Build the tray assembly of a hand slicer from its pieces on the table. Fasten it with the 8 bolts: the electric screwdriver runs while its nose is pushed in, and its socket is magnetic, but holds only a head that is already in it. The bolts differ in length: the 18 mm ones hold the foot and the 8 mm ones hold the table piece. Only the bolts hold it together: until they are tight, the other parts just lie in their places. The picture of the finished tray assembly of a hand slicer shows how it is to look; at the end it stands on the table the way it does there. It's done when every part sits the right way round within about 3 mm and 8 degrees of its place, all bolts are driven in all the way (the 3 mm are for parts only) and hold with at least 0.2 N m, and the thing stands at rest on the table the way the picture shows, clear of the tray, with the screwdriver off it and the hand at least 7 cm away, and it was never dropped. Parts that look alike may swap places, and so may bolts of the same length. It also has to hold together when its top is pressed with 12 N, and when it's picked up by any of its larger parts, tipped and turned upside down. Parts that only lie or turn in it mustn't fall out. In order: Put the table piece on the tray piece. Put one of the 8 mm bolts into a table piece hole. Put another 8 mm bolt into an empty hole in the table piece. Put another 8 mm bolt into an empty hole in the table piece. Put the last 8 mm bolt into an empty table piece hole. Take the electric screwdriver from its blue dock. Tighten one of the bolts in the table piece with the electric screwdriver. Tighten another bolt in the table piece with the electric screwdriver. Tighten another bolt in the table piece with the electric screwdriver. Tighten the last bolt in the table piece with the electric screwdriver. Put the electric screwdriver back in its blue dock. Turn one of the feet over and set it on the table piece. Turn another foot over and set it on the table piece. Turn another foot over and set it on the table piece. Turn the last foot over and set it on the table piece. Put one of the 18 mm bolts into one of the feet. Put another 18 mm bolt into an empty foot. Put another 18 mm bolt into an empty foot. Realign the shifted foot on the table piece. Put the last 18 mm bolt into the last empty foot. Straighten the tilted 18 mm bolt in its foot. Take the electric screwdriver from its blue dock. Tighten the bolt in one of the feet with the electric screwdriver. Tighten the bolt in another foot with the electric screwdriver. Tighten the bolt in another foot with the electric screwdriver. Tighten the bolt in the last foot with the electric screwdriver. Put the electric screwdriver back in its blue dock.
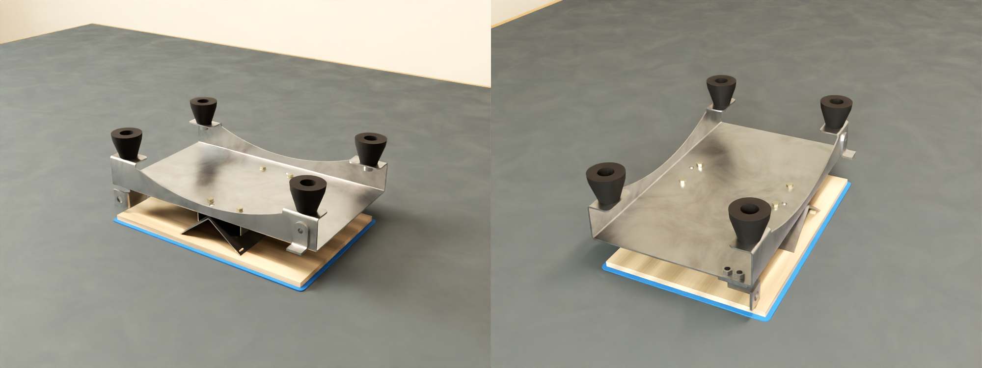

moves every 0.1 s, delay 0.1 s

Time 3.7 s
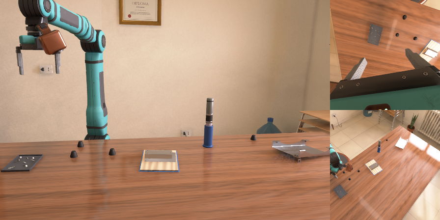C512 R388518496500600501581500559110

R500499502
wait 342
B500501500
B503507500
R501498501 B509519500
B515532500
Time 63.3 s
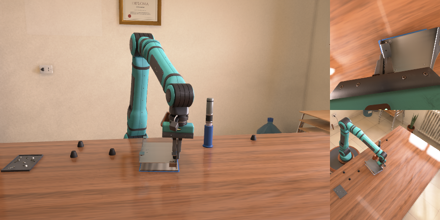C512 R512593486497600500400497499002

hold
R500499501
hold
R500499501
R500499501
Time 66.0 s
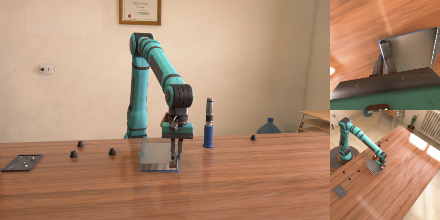C512 R511593486497600500400497499012

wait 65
R500498501
R500493500
R500486500
R500473501
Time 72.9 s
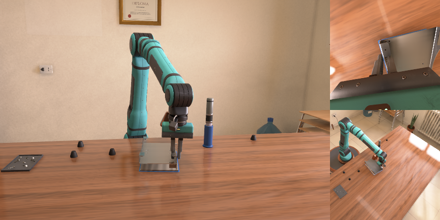C512 R511592486497600500400497499012

R498464502500503500500
R486464503499514500500
R472473504499525500500
R461487504499535500500
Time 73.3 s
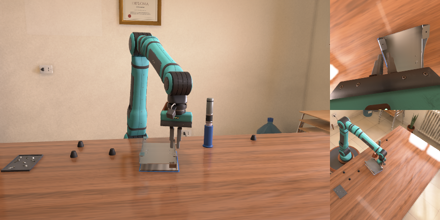C512 R509581487497600500400497508012

R457496503500540500500
R456501502500542501500
R455501501499542501500
R455501502499542501500
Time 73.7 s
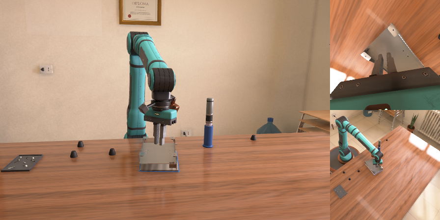C512 R496580487498600501412497548012

R455501503499542501500
R455501503499542501500
R456502502499542501500
R456502501499542501500
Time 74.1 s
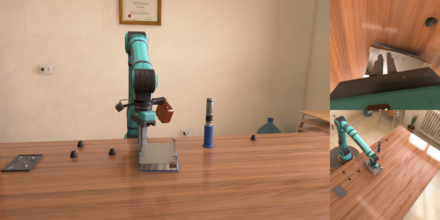C512 R478581487497600501453497588012

R457503501500542501500
R456502502500542502500
R456501504500542502500
R456501505499542502500
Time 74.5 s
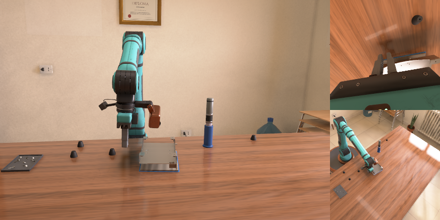C512 R462582487496600503504497600012

R456502505499542501500
R455504503500542501500
R455504502500542501500
R454504501501542502500
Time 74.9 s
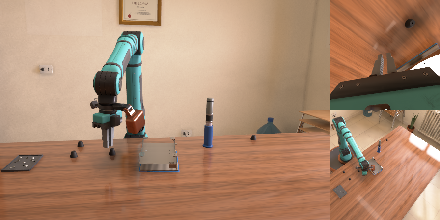C512 R449583488497600504547498588012

R454502502500542502500
R453502502501542501500
R454502503500541501500
R455502504501541501500
